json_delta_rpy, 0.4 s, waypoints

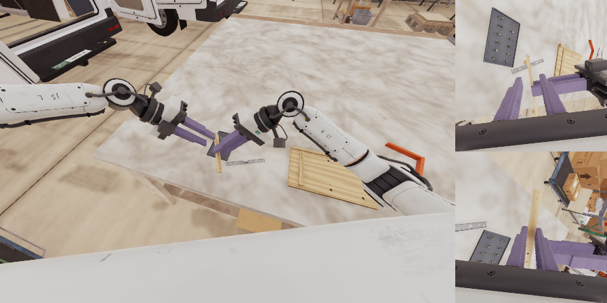R 440 -11 132, -1 73 -68, 0 68 73, 15. L 473 27 159, 0 -71 -71, 0 -71 71, 34. Base. Camera 141 -7 558, 56 -6 -82, -11 -99 0

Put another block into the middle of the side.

{"right": {"position": {"x": -9.2, "y": -143.9, "z": -12.2}, "rotation": {"roll": -16.8, "pitch": 0.1, "yaw": -8.4}, "grip": 0.00}, "left": {"position": {"x": 0.4, "y": 12.1, "z": 12.1}, "rotation": {"roll": 0.1, "pitch": 0.2, "yaw": -0.1}}, "base": {"forward": 0.0, "left": 0.1, "turn_left": 0.0}}
